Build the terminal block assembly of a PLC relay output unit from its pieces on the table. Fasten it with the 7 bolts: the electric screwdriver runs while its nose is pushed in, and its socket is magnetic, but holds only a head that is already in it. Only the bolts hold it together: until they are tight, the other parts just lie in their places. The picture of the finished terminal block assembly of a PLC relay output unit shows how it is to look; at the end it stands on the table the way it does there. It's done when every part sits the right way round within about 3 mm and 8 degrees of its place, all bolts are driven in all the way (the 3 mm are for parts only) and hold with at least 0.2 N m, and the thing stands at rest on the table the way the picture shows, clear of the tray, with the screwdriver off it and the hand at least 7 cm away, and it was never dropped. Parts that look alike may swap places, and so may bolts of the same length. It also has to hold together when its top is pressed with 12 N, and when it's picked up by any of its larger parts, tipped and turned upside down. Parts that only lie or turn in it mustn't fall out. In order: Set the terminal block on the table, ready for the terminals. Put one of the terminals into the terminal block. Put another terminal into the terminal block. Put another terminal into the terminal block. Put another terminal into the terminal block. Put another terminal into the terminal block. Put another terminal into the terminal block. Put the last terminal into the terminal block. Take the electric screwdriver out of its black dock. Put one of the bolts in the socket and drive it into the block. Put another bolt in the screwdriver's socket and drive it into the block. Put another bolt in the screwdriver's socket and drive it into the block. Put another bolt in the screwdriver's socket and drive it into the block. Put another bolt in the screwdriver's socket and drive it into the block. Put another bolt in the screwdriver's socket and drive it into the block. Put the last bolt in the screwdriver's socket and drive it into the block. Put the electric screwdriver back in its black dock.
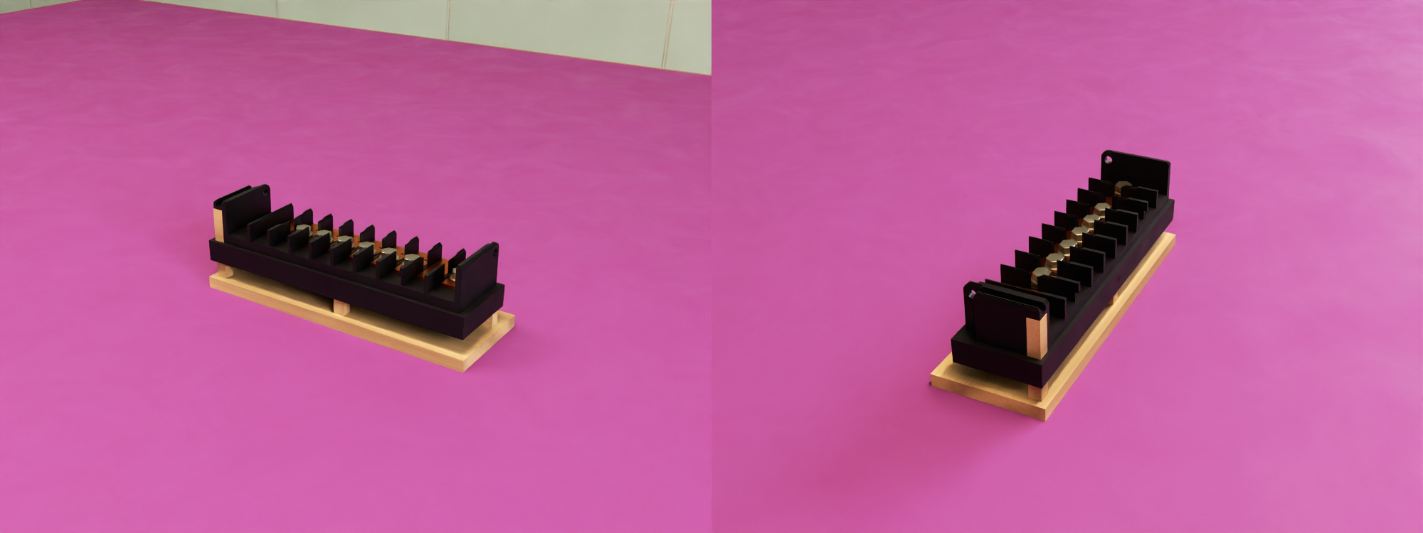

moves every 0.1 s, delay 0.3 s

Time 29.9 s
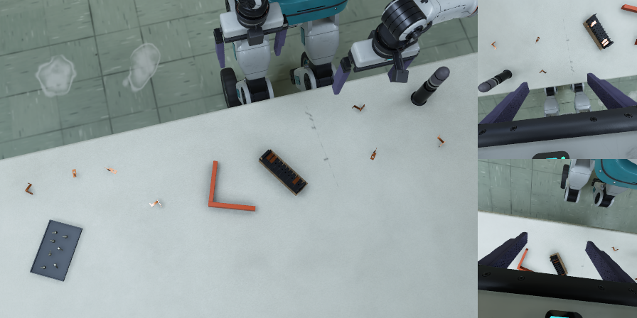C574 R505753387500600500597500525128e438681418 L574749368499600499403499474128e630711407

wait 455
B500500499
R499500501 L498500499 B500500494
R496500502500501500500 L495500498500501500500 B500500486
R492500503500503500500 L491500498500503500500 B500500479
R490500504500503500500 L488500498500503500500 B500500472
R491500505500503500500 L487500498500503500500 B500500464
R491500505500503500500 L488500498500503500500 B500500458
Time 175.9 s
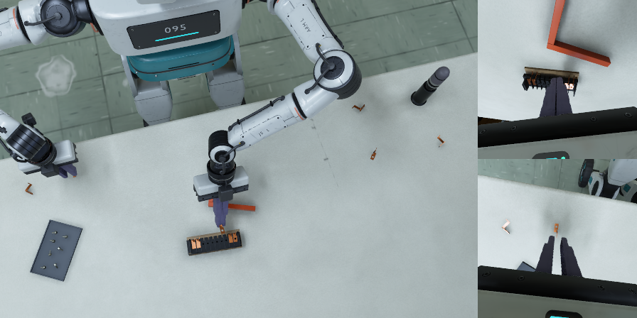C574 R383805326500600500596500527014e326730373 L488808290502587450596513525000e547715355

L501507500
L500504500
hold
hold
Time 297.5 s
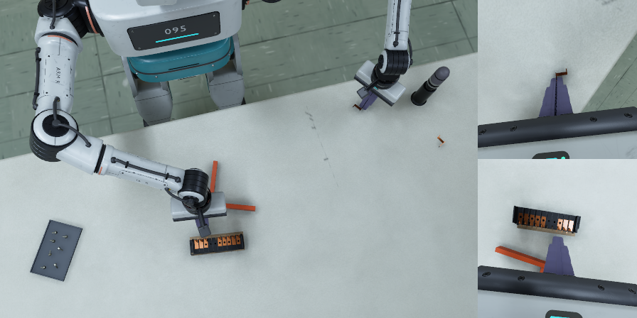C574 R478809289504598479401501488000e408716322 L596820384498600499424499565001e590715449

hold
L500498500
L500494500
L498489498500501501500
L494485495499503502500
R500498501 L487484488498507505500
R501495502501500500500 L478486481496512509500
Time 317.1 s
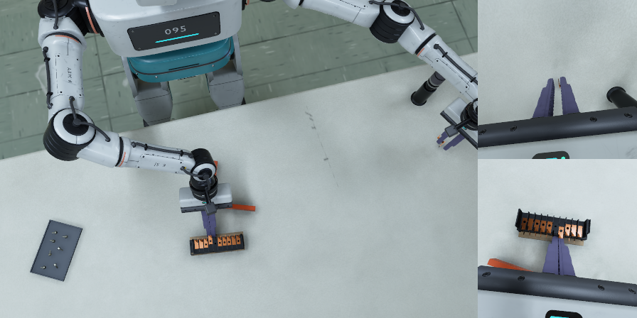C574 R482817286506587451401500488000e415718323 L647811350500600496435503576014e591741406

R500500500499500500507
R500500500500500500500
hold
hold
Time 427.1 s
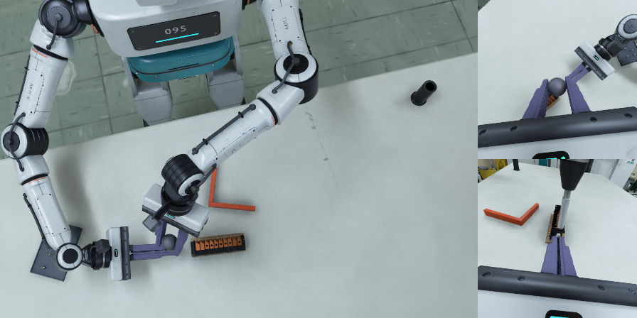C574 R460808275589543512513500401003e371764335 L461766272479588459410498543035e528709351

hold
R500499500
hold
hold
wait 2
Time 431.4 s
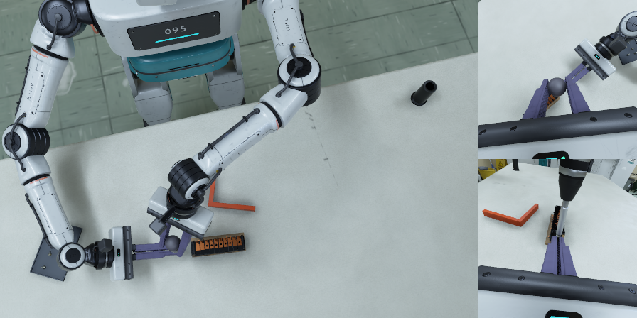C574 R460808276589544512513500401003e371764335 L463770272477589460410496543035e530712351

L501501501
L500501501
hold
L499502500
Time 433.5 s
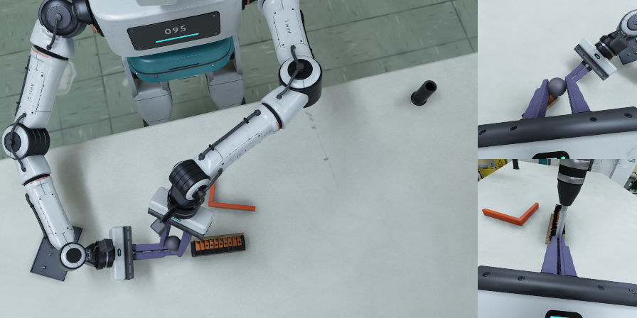C574 R460808276589544512513500401003e371764335 L462772272476588460410495543035e531713351

hold
hold
hold
hold
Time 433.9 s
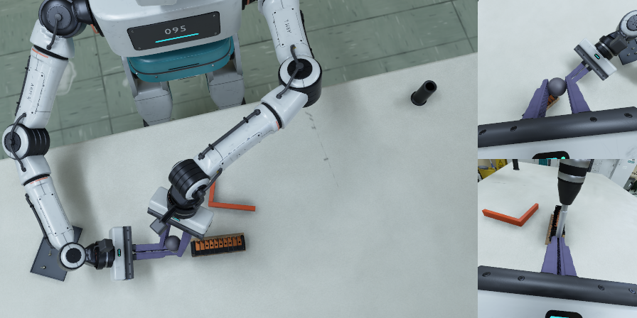C574 R460808276589544512513500401003e371764335 L462772272476588460410495543035e530713351

hold
hold
hold
R500499500500500499500
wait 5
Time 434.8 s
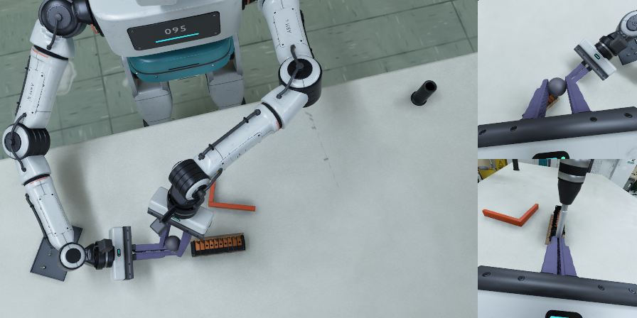C574 R460808275589544512513500401003e371764335 L462772272476588460410495543035e531713351

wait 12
R500500500500500500514
R500500500500500500509
L500499501
hold
hold
hold
R500500501500500500538
R499500501 L500497500
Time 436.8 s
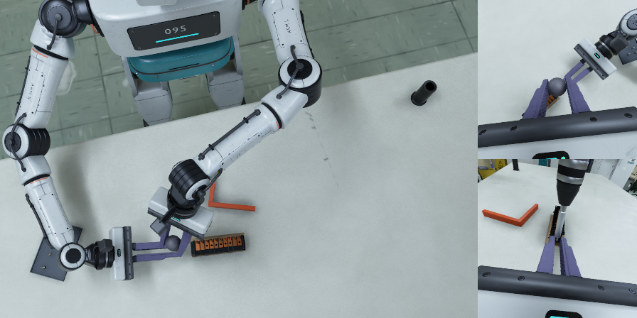C574 R460808275589543512513500401012e372764335 L462772272476589460410495543035e530713351

R498499500 L500496500
L502494500
R500499500 L504493500
R504500501500500501500 L509494501
R509500501500500503500 L514495503500500499500e511494504
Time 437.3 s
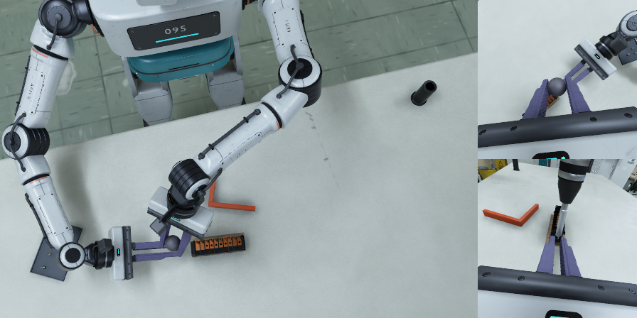C574 R460808276589543512513500401015e371764335 L462771272476589460410495543035e531712351

R516501502499500504500 L520498504
R521502502499500504500 L524500505500500499500
R523504502500500505500 L524502504500501499500
R523504502500501505500 L522503503500501499500
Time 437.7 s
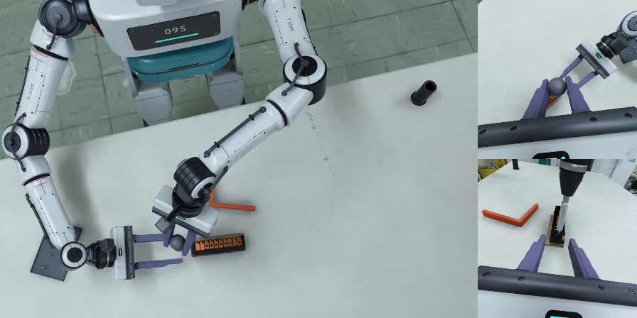C574 R463808276588546512513500401050e372764334 L467769273477589460410496543035e536711353

R522504502499501505500 L515505502500500499500
R520505503499500504500 L509506501e505499502
R517506502500500503500 L505508501
R513508502500500502495 L502507501
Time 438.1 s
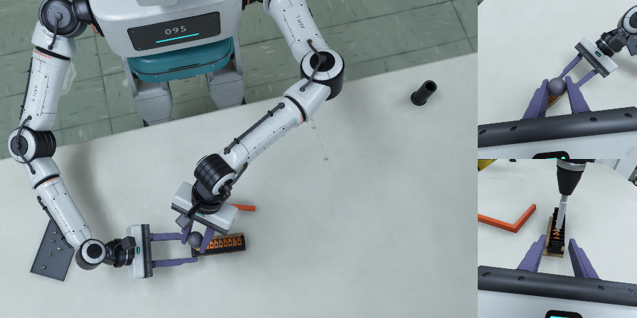C574 R473809277584552511513501401050e377763332 L478770274478589460410497543035e543712355

R510508501 L500506501
R507508502 L500505500
R505506502e504499499 L500503500
R504504501
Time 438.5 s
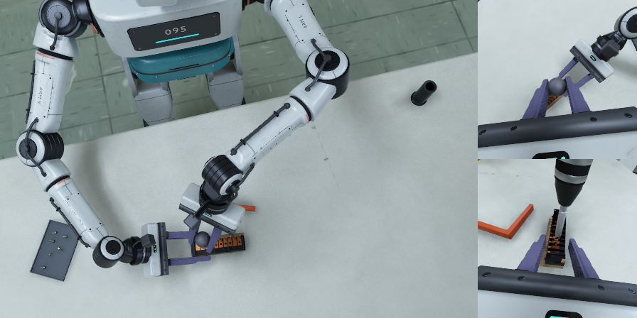C574 R480812278582556511513501401050e382764331 L479774275478589460410498543035e544712355

R503501500 L500499501
hold
hold
R500500500500500500496
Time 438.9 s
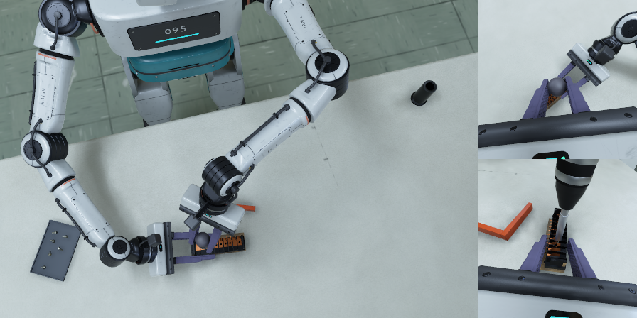C574 R482815278582556511513500401045e384763330 L479775275479589460410498543035e544713355

hold
hold
R500500500500500500495
hold
hold
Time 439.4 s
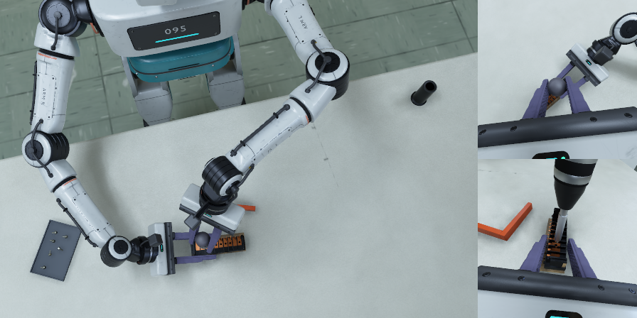C574 R482815278582556511513501401041e384763330 L479775275479589460410498543035e545713355

hold
hold
hold
hold
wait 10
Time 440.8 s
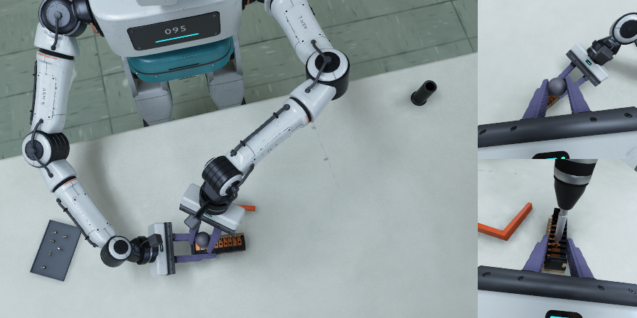C574 R482815278582556511513501401038e384763330 L479775275479589460410498543035e545713355

hold
hold
hold
hold
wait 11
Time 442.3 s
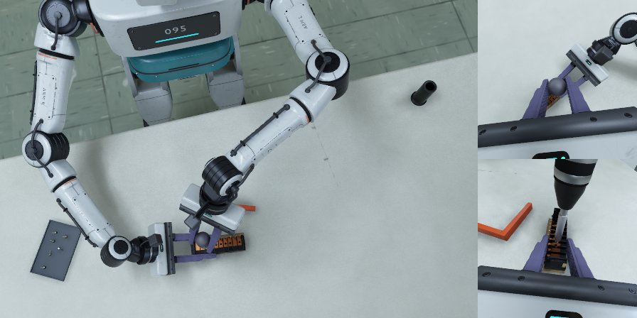C574 R482815278582556511513501401038e384763330 L479775275479589460410498543035e545713355

hold
hold
hold
hold
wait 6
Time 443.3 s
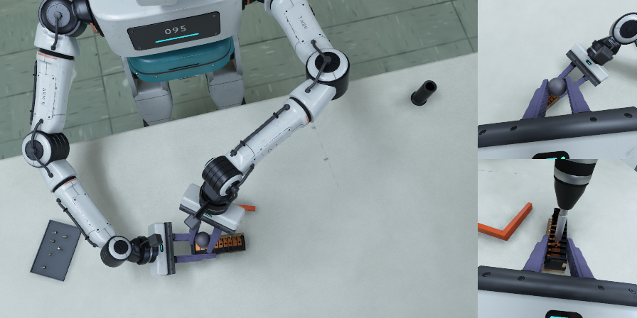C574 R482815278582556511513501401038e384763330 L479775275479589460410498543035e545713355

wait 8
R500500500500500500490
R500500500500500500490 L500500501
R500500500500500500490 L499501501500500499500
L499501501
L499501501
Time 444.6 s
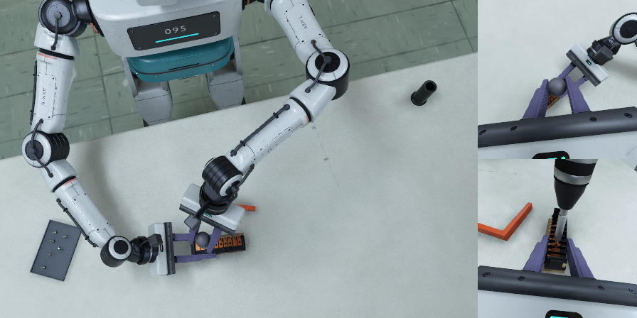C574 R482815278582556511513501401038e384763330 L479775275479589460410498543035e545713355

L499502501
L500503501
hold
L500501500
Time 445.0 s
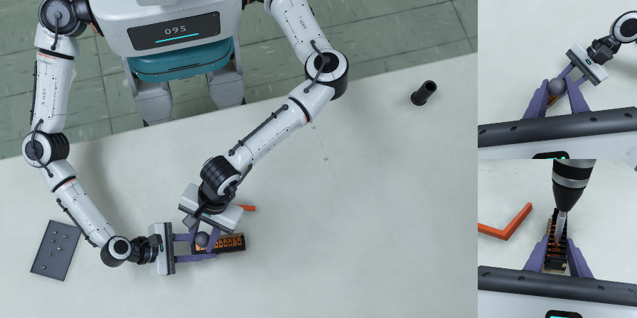C574 R482815278582556511513501401038e384763330 L479776275479589460410499543035e544713355

hold
L500500500
L500500500
L500501500
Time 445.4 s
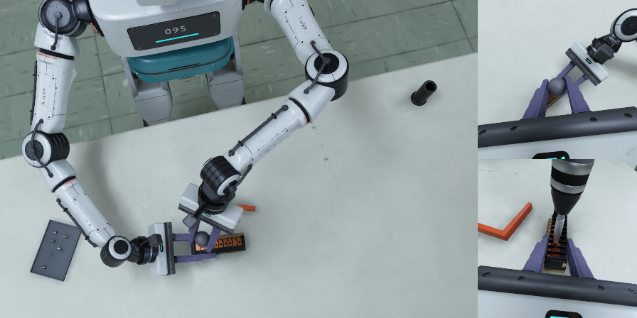C574 R482815278582556511513501401038e384763330 L479777275479589460410498543035e544713355

hold
L500501500
hold
L500502500499500500500
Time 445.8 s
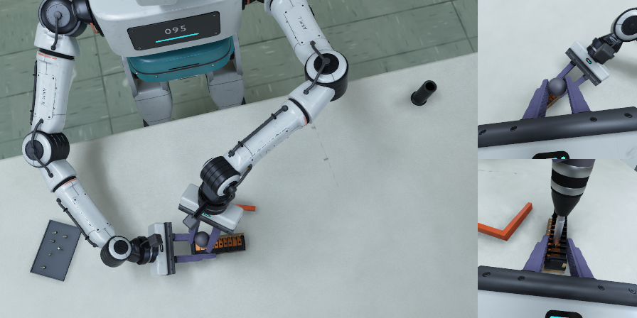C574 R482815278582556511513501401038e384763330 L479777275479589460410498543035e544713355

hold
L501503499
hold
L500503499
hold
L500504499
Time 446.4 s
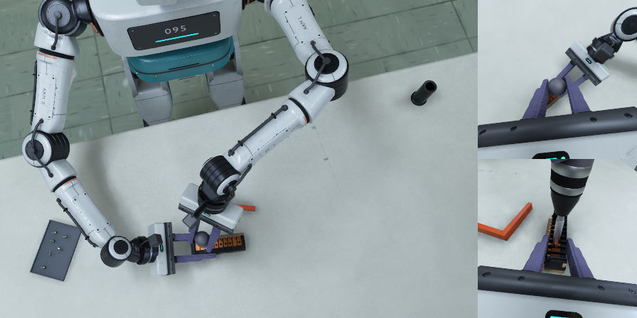C574 R482815278582556511513501401038e384763330 L479778275479589460410499543035e544714355

hold
hold
L500503500
hold
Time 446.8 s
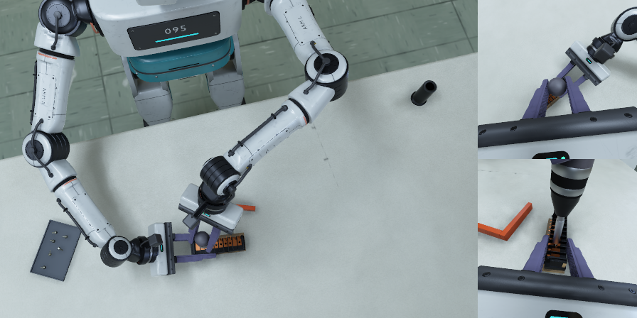C574 R482815278582556511513501401038e384763330 L479778275479589460410499543035e544714355

L499500500
hold
L500501499
L501501499
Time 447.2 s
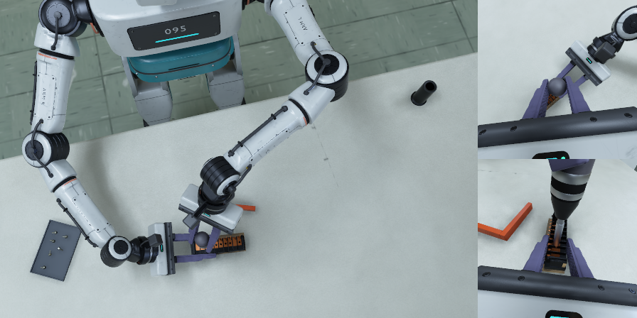C574 R482815278582556511513501401038e384763330 L479779275479589459410499543035e544714355

L501501500
hold
hold
hold
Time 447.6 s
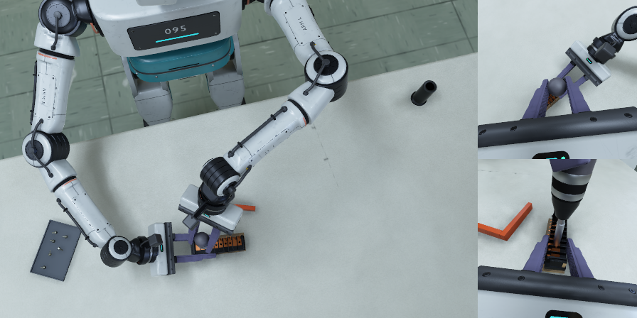C574 R482815278582556511513501401038e384763330 L479779275479589459410499543035e544714354

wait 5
L500500501
hold
L500499500
L500498500
hold
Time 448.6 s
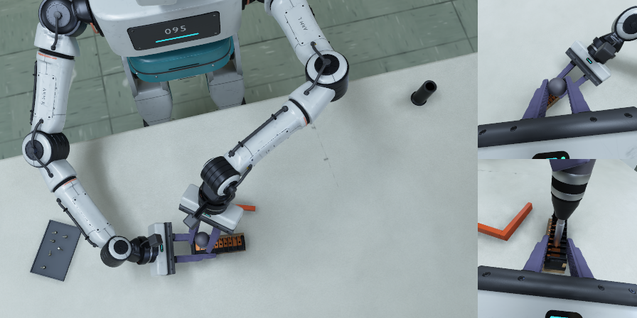C574 R482815278582556511513501401038e384763330 L479779275479589459410499543035e545714355

hold
hold
L500499499
hold
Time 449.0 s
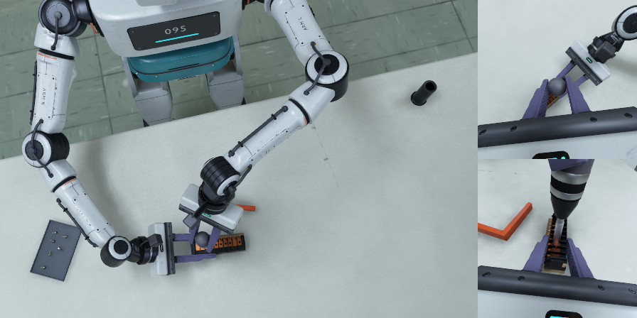C574 R482815278582556511513501401038e384763330 L479779275480589459410499543035e544714355

hold
L501499501
L500500501
hold
L499500500
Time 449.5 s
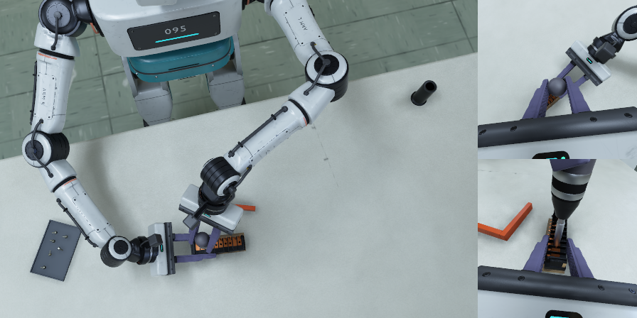C574 R482815278582556511513501401038e384763330 L479779275479589459410499543035e545714355

L500500499
hold
L501500501
L501500501500500500500
